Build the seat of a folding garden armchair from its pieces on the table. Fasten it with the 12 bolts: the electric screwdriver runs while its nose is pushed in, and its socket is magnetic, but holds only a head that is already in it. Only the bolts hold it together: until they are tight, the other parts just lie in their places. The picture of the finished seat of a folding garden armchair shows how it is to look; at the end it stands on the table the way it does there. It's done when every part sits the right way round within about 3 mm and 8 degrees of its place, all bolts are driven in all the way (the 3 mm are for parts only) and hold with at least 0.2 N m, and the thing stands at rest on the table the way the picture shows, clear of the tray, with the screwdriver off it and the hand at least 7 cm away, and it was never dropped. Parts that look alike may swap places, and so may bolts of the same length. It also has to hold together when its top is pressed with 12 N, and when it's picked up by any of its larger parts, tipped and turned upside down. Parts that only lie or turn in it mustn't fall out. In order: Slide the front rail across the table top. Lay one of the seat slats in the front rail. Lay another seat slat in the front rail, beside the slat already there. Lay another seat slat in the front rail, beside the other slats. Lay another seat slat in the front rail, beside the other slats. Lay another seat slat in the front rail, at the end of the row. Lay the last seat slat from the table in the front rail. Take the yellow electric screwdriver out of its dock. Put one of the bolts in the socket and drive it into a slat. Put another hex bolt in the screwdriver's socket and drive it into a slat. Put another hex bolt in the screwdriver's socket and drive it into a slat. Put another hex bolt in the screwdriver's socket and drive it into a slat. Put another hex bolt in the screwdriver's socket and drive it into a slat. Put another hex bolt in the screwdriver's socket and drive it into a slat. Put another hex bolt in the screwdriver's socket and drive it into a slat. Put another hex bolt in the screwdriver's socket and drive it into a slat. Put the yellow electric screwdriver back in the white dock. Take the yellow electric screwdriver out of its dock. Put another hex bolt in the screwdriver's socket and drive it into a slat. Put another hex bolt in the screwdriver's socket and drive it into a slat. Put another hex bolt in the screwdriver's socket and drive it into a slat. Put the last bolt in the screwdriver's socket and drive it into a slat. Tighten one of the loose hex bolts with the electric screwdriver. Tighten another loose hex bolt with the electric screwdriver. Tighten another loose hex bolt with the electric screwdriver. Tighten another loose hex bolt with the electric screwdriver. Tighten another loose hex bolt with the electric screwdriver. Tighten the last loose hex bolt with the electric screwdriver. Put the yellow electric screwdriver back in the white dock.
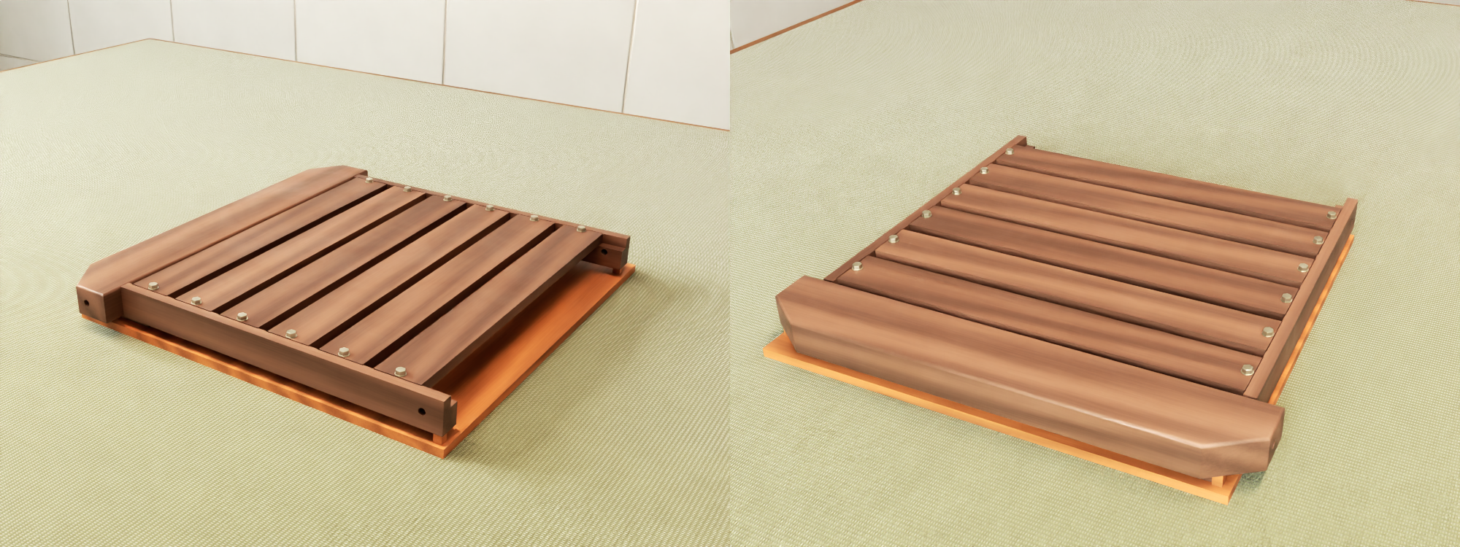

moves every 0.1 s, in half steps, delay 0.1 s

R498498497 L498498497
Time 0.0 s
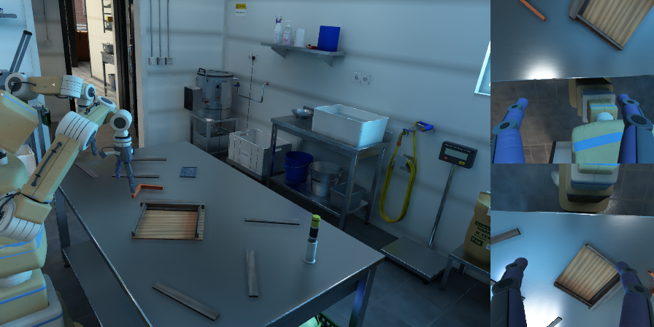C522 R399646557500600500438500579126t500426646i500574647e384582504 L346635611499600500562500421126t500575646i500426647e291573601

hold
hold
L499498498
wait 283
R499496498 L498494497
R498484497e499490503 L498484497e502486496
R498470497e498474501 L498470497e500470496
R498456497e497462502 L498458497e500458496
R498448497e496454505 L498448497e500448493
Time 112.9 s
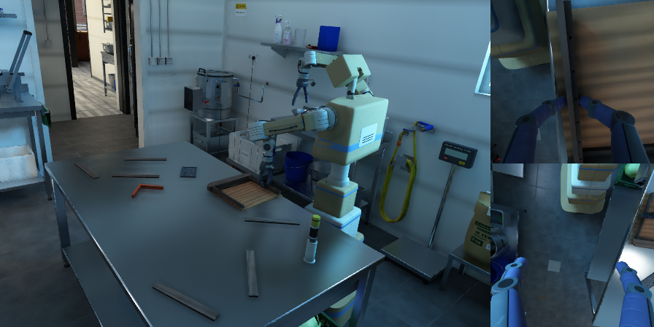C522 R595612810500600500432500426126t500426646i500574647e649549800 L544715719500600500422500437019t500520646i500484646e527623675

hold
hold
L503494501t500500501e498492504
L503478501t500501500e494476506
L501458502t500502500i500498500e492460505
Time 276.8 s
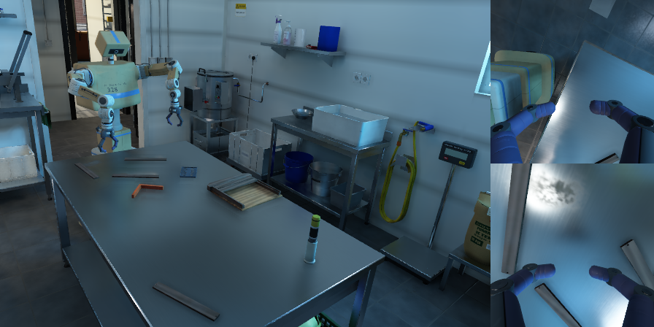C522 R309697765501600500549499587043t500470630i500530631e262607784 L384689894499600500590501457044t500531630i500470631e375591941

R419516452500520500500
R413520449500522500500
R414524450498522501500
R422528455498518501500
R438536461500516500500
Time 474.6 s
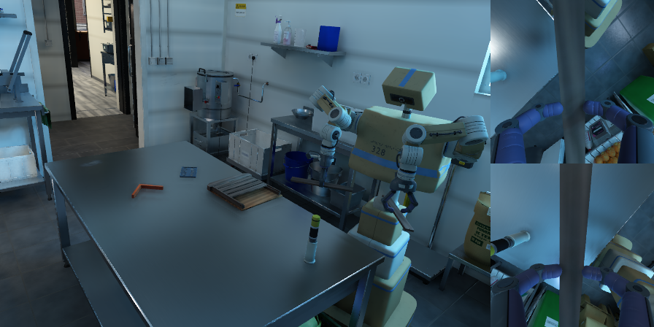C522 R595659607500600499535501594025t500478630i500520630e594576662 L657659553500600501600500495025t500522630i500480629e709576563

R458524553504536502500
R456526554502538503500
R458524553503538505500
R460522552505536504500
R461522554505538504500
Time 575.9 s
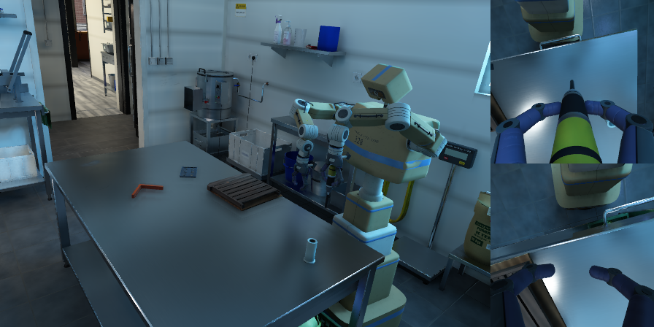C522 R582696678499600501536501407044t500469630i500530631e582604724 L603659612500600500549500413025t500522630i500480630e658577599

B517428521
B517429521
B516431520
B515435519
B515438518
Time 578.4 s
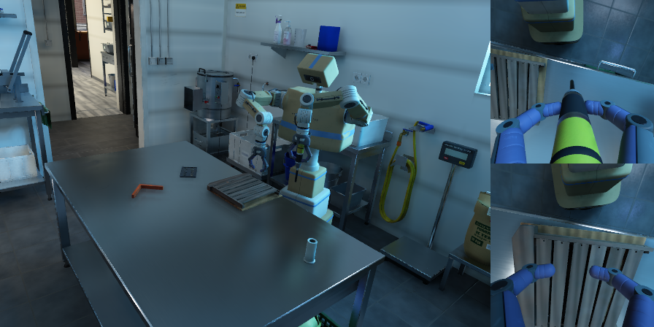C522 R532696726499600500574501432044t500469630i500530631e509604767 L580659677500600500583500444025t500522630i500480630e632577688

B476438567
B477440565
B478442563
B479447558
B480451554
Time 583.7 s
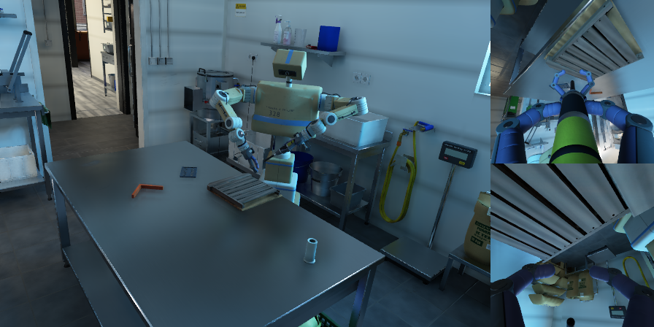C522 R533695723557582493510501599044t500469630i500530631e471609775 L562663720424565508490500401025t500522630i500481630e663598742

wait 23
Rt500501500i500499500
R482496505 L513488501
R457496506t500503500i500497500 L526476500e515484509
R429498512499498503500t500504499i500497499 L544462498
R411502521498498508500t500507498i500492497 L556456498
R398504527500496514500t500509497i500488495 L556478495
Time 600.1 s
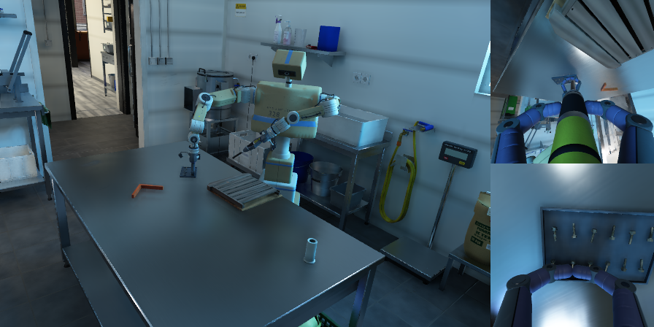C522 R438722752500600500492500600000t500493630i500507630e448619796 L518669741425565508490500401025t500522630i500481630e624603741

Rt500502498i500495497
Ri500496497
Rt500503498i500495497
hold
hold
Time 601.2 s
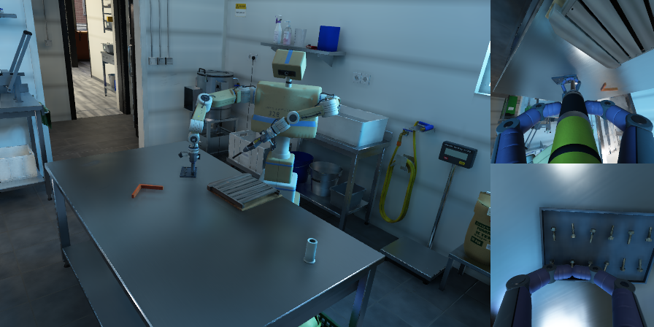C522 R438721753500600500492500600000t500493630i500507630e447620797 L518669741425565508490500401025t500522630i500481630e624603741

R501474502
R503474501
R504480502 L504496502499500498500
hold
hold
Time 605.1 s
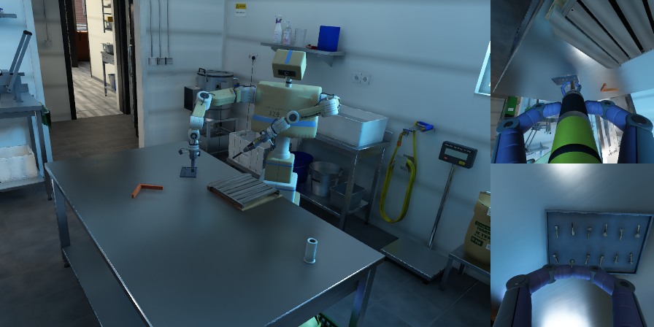C522 R438716752500600500495500600000t500493630i500506630e446617799 L518669741425566507490500401025t500522630i500481630e624603741

R518470503502552489500
R517468501501556487500
R519472500503556486500
R519474500506554487500
R522476500507554488500
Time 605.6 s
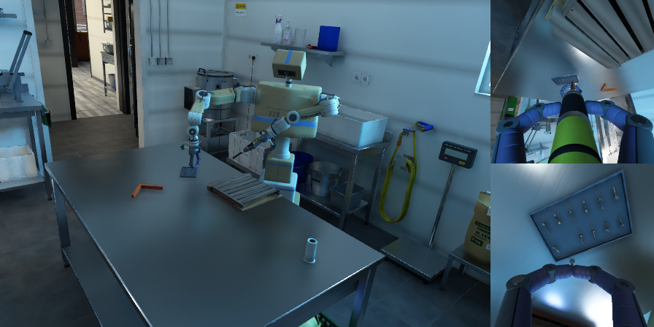C522 R442710752510599499540497592000t500493630i500506630e445616801 L518669741425566507490500401025t500522630i500481630e624603741

R523478499507556488500i500495497
R523480499509556487500
R523480499510556486500
R528482499510554486500e505496492
R529486498511554488500
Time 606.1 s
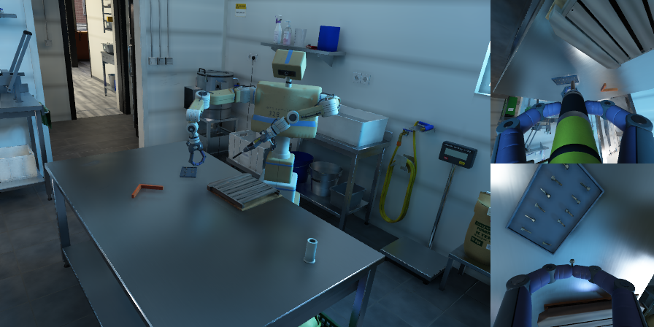C522 R447705751520598498578485560000t500493630i500506630e444617801 L518669741425566507490500401025t500522630i500481630e624603741

R529488498513554487500
R531490500515552486500e505500492
R535490499515552486500
R535490499516554485500
R535490499516554485500
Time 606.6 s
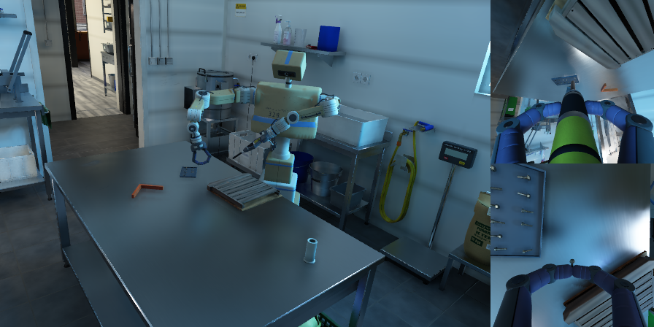C522 R454703750530595497594471520000t500493630i500506630e444616802 L518670741425566507490500401025t500522630i500481630e624603741

R533492500519554485500e505502492
R532492501520552487500
R531494500520550487500
R533496500521550484500
R534494497523552483500
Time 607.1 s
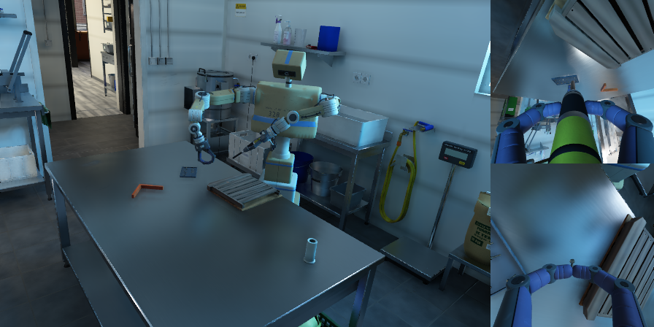C522 R463701749541591496585461465000t500493630i500506630e444618802 L518669741425566507490500401025t500522630i500481630e624603741

R532494498524550485500
R534494497526550486500e506504491
R534492497526548486500
R534492497526548486500
R532492498526548486500
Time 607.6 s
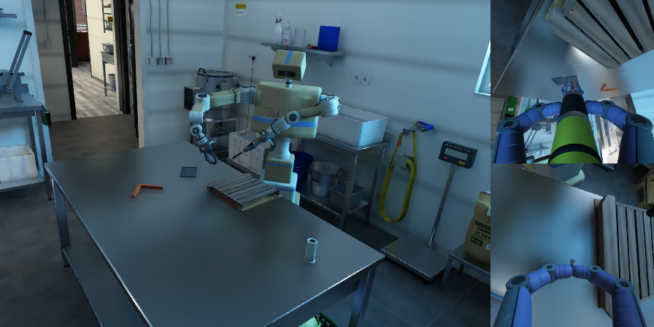C522 R471700747551586495553464424000t500493630i500506630e444620802 L518669741425566507490500401025t500522630i500481630e624603741

R532492498528548485500
R532492498531546485500
R534494497533544484500
R534494497531544485500
R529494501527538487500 L490502504507496500500
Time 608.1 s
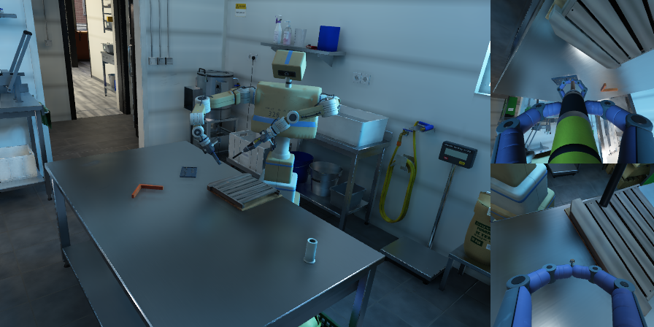C522 R479699746560580494512484402000t500493630i500506630e445625801 L518669741425566507490500401025t500522630i500481630e624603741

R523494502521530489500e504502495 L474512504513490499500
R514496500513520491500 L467518504513490499500
L468518506511494498500
L482512505
L495502503
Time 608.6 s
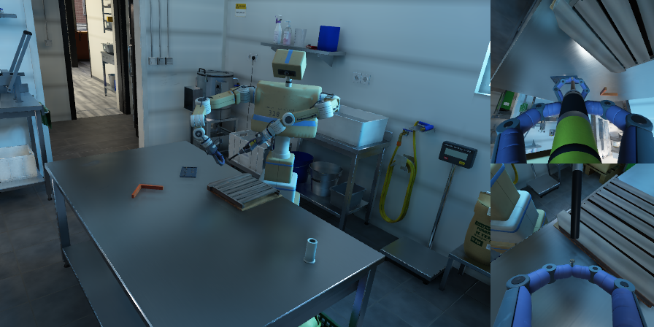C522 R483699745565576492488500401000t500493630i500506630e446626802 L511673742426566509495509400025t500522630i500481630e617607743

Ri500495496
R505496504 L504496502
hold
R502496503501500502500t500502500
hold
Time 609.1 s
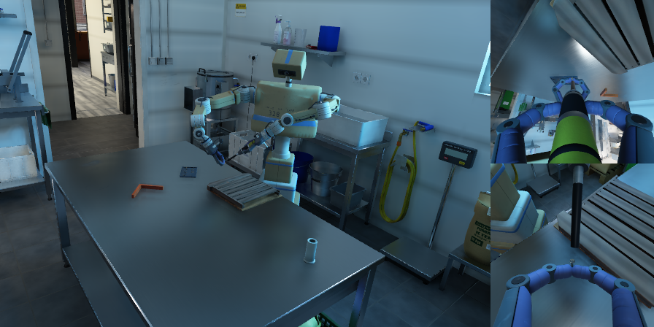C522 R484699745565576492488500401000t500493630i500506630e445626802 L510674742426566509496509401025t500522630i500481630e616608744

R504496502
Ri500495497
Rt500503498i500497499
hold
hold
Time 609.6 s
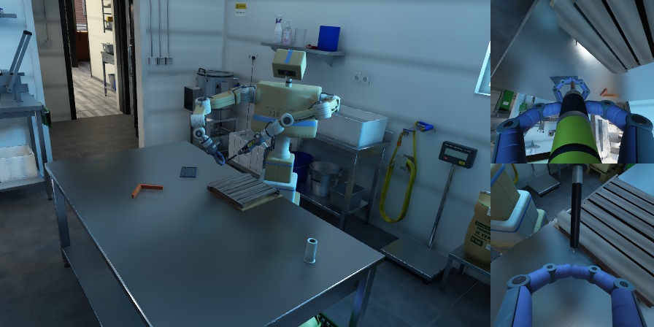C522 R484699745564576493488500401000t500493630i500505629e446626802 L510674742426566509496509401025t500522630i500481630e616608744

hold
hold
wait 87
L508490502
L524480501
L542464499
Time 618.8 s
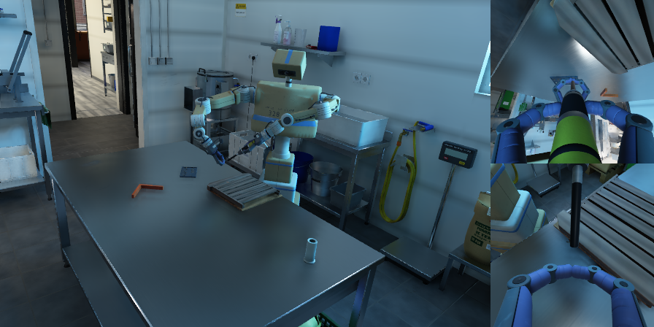C522 R484699745564576493488500401000t500494630i500505629e446626802 L510674742426566509496509401025t500522630i500481630e616608744

L559450496
L567442493
L567442493e563458491
L559446496
L544460498
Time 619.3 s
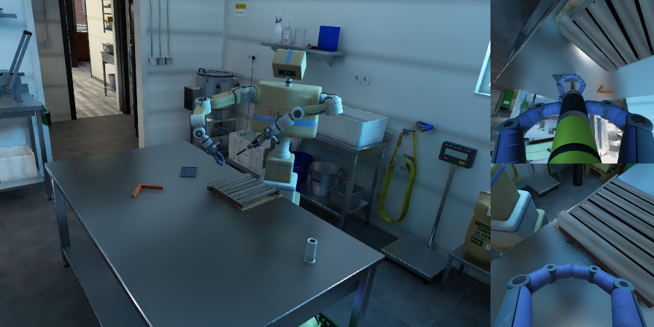C522 R484699745564576493488501401000t500494630i500505629e446626802 L525662740425566509496509400024t500522630i500481630e631599740

L531474500
L514484500
hold
hold
hold
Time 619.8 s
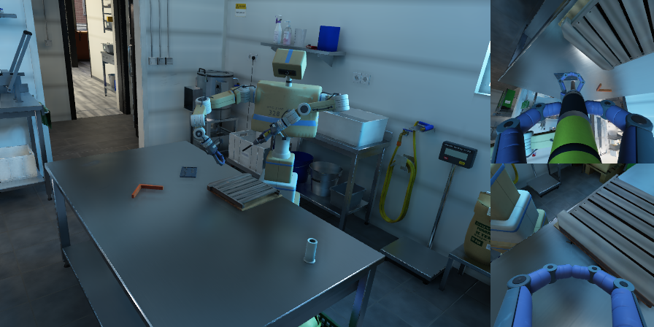C522 R484699745564576493488500401000t500494630i500505629e446625802 L531656740426566509496509401024t500522630i500481630e638595740

hold
R502498503499500503500
R499502503500500512500
R496508505502500522500
R494514506504500533500
R495518508504500536500
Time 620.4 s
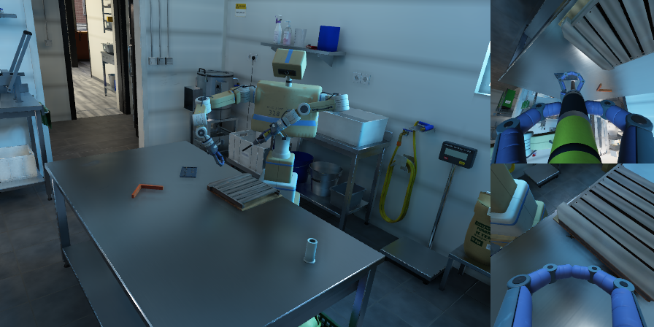C522 R482701746556583494488500401000t500494630i500505629e446625802 L531656740426566509496509401024t500522630i500481630e638595740

R495518508503500538500
R494516506503500538500e512488478
R494516506503500538500
R493518507504500540500e521482465
R494520509506500539500
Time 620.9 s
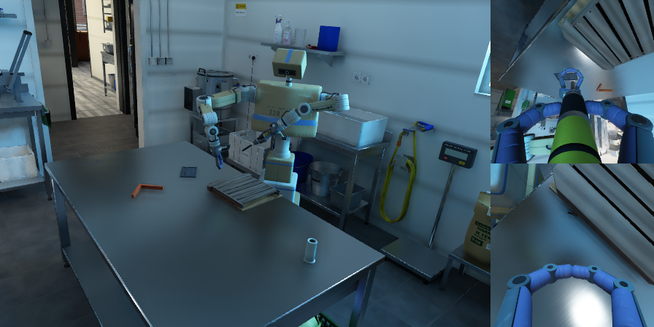C522 R480707747525597497488500401000t500494630i500505629e447623799 L531656740426566509496509401024t500522630i500481630e638595740

R493518507504500536500e529490460
R496522505501500528500
R498524504500500519500
R500526504502500511500
R501526502500500504500
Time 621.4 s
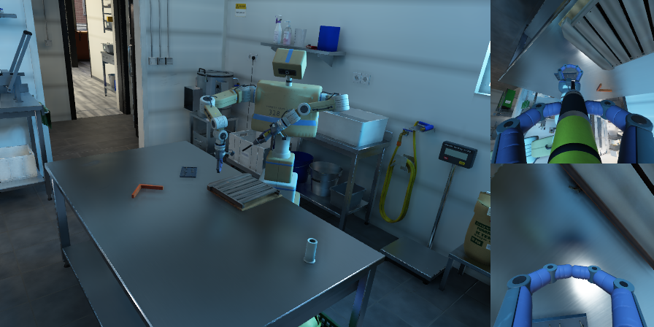C522 R477713748501600500488500401000t500494630i500505629e453622791 L531657740426566509496509401024t500522630i500481630e637595740

R502526503
R502524503
R501512502
hold
hold
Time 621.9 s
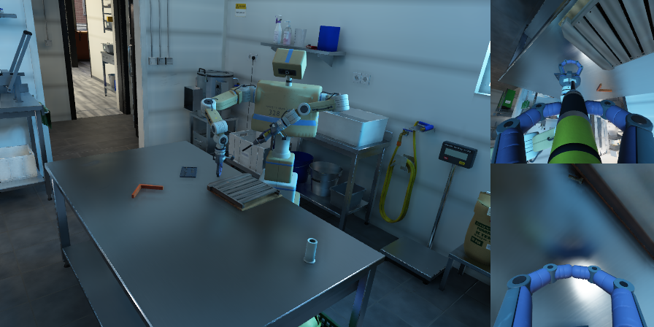C522 R477719748500600500488500401000t500494630i500505629e455625790 L531656740426566509496509401024t500522630i500481630e637595740

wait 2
R504500502
R503504501
R503508501
R503508501
R502508503
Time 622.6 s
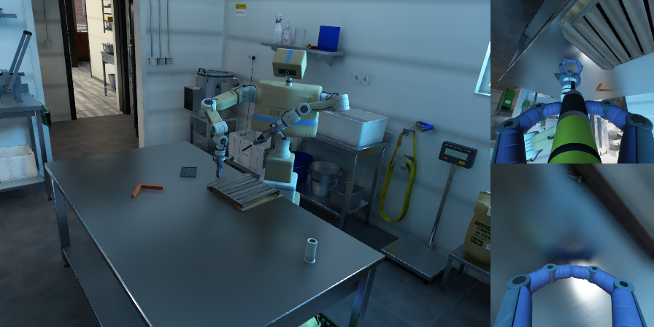C522 R477721748500600500488500401000t500494630i500505629e455626790 L531656740426566509496509401024t500522630i500481630e637595740

R502508503
R502506503
hold
R503496501t500502499
Ri500496499
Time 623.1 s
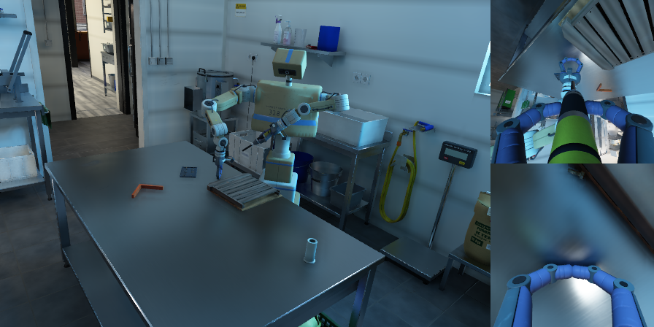C522 R477723748500600500488500401000t500494629i500505629e455627790 L531656740426566509496509401024t500522630i500481630e637595740

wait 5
Rt500501499i500499499
Rt500497500i500503500
Rt500494501i500506501
Ri500506501
Rt500496501
Rt500497501i500503501
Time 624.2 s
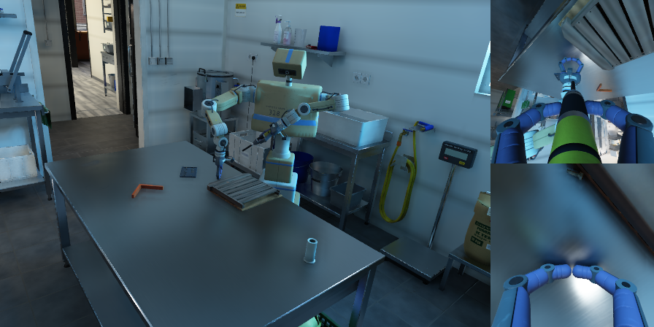C522 R477723748500600500488500401002t500490630i500509630e455627790 L531656740426566509496509401024t500522630i500481630e637595740

Rt500497501i500502501
Ri500502501
hold
Ri500502501
hold
Ri500502501
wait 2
R502486503
R500470504
R501458502t500501500 Lt500480489
R503456501i500499500
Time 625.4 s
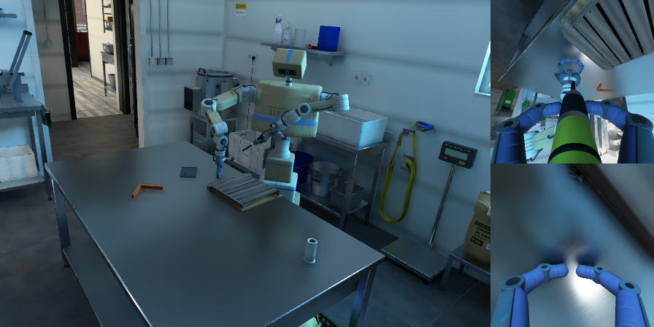C522 R477720748500600500488500401010t500487630i500513631e455626790 L531657740426566509496509401024t500522630i500481630e637595740

R503456501
R501456502e498466494
R501466502
hold
hold
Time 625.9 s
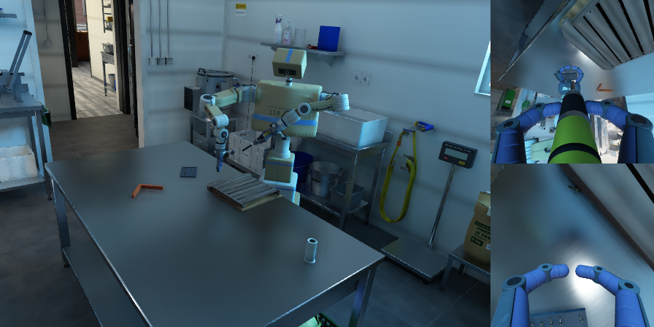C522 R477710748500600499488499401008t500488630i500512631e453619791 L531656740426566509496509401024t500522630i500481630e637594740

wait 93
Li500529479
hold
hold
hold
hold
hold
hold
hold
hold
hold
hold
hold
hold
hold
hold
hold
hold
hold
hold
hold
hold
hold
hold
hold
hold
hold
hold
hold
hold
hold
hold
hold
hold
hold
hold
hold
hold
hold
hold
hold
hold
hold
hold
hold
hold
hold
hold
hold
hold
hold
hold
hold
hold
hold
hold
hold
hold
hold
hold
hold
hold
hold
hold
hold
hold
hold
hold
R504494502500492500500 L512496500
R503486501499476498500 L528498496
R504480502497462499500t500499500i500501500 L551498494
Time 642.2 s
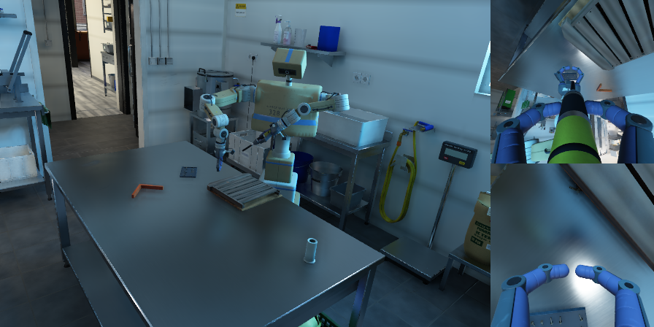C522 R477710748500600500490500401007t500488630i500512631e453619791 L531656740426566509496509401024t500522630i500481630e638594740

R507478503497452499500 L572498490
R509478504496446498500t500498500i500502500 L586498486
R511482502494446499500 L590496485
R513486501494446499500t500498500i500502500e499486498 L589494486
R515490502496446500500 L582496488e570496517
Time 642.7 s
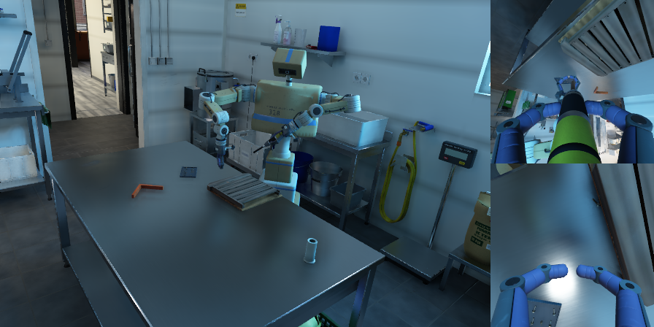C522 R478705748502600497532496405011t500486630i500513631e451616792 L549657736425566509496509400024t500522630i500481630e655595740

R518494503496446500500i500502500 L571498488
R523496502496446500500t500499500 L551496491
R524498504496446500500t500498500 L532498494
R527500504494444499500
R527502502493444500500i500502500 L504496502
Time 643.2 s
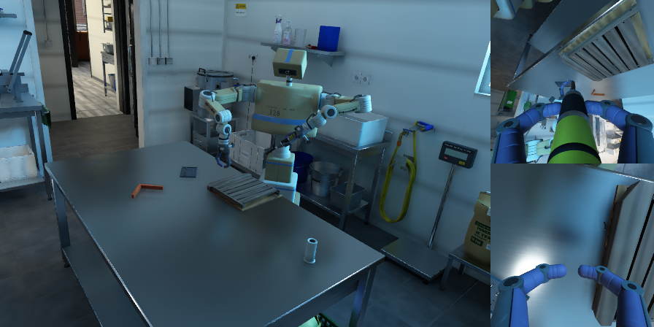C522 R483704748504600494573493432014t500484630i500515631e451614791 L565657733425566509496509401024t500522630i500481630e670595744

R525504503494446502500
R525502503494446502500t500499500
R525502503494446502500
R525502503494446502500t500498500i500502500e510494489
R525502503492446503500i500501499
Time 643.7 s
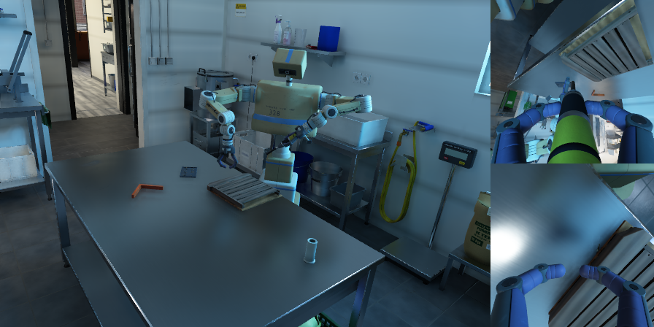C522 R489706748507599492596491472018t500483630i500517631e453614790 L565657733426566509496509401024t500522630i500481630e670595744

R524500501492446503500t500498500i500502499
R525500503492446503500
R525500503492446503500t500498500i500502500
R524500501492446503500
R523502502492446503500i500502500
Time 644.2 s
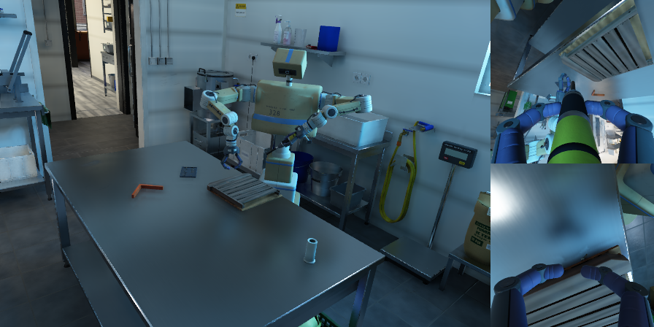C522 R497707748509599489596494527022t500480630i500519630e455613788 L565657733426566509496509401024t500522630i500481630e670595744

R525504503490448504500t500499500i500501500
R523510502492456503500
R517516501494468502500
R511518498497482502500
hold
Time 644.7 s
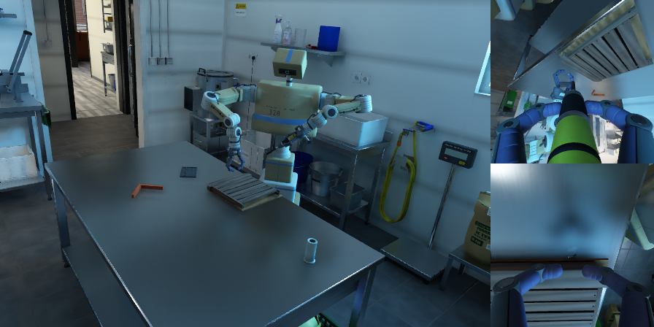C522 R502710748512598487577499564025t500479630i500520631e457615786 L565657733426566509496509401024t500522630i500481630e670595744

hold
hold
hold
hold
R501498502
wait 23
Lt500480488
hold
hold
hold
hold
hold
R501508502e504500495
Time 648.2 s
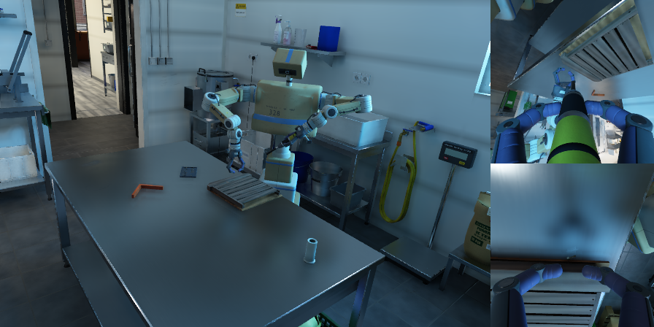C522 R503711747511598487575500566025t500479630i500520631e457616785 L565657733426566509496509401024t500522630i500481630e670595744

R503522501499498498500
R502528499
R503526501
R504522500
R504518500
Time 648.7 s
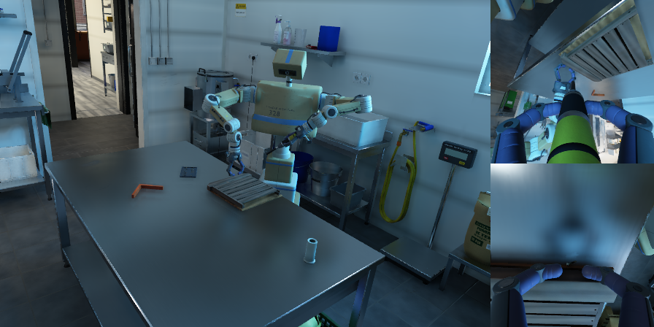C522 R503717747512598487575500567025t500479630i500520631e458619785 L565657733426566509496509401024t500522630i500481630e670595744

R503512498
R503510498
R502506499
R503504501
R503502501
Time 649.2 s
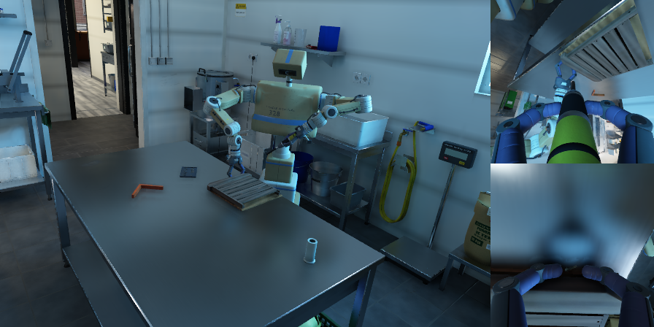C522 R504721746512598487575500567025t500479630i500520631e460621784 L565657733426566509496509401024t500522630i500481630e670595744

hold
hold
L501496502
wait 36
R498498501
R498502501
R500504500
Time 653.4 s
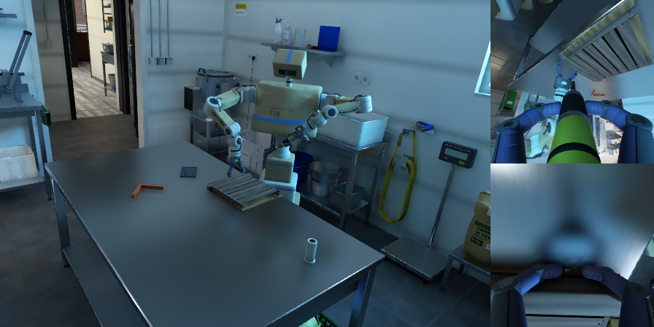C522 R504722746512598487575500567025t500479630i500520631e460622783 L565657733426566509496509401024t500522630i500481630e670595744

R501504502
hold
hold
R501500502t500505501i500496501
R501498502
hold
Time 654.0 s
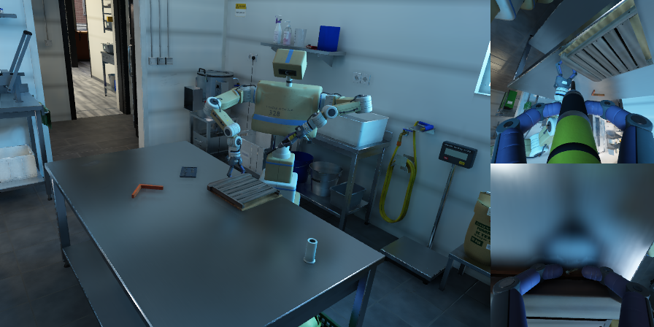C522 R504722745512598486574500567022t500481630i500519630e460622783 L565657733426566509496509401024t500522630i500481630e670595744

Rt500503500i500495500
Ri500495500
Rt500503500i500495500
Rt500503500i500495500
Rt500503500i500495500
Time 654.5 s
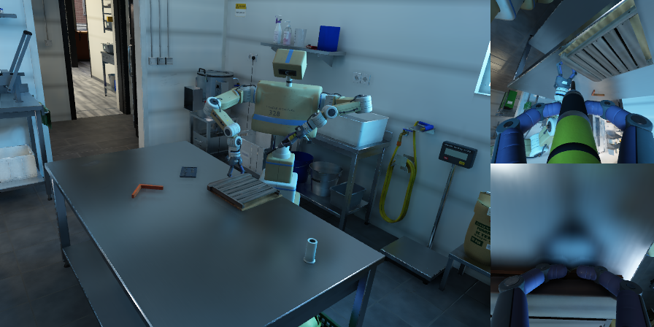C522 R504722745512598486575500567012t500485630i500513630e461622783 L565657733426566509496509401024t500522630i500481630e670595744

Rt500503500i500495500
Rt500503500i500495500
Rt500504500i500495500
Re495540518
Rt500504500
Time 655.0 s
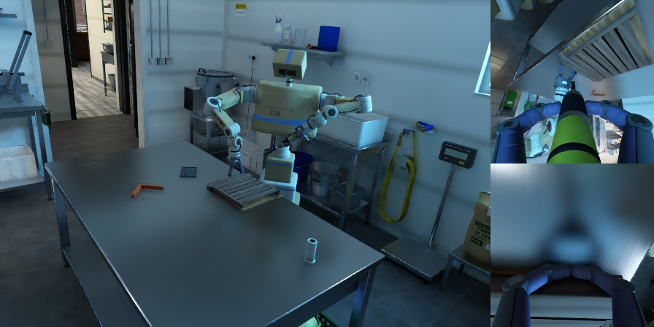C522 R504722745512598486574500567000t500490630i500506630e461622783 L565657733426566509496509401024t500522630i500481630e670595744

Rt500499500
Rt500500499i500497498
Rt500501499i500495497
Rt500502499
hold
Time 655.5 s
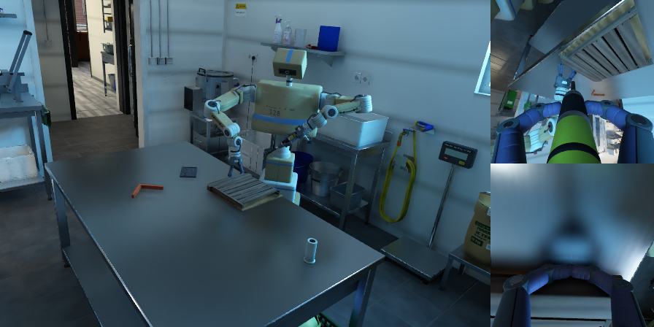C522 R504722746512598487575500567000t500491629i500505630e459627786 L565657733426566509496509401024t500522630i500481630e670595744

hold
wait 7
R498498504
R493496504
R488496508
R485496510501500502500
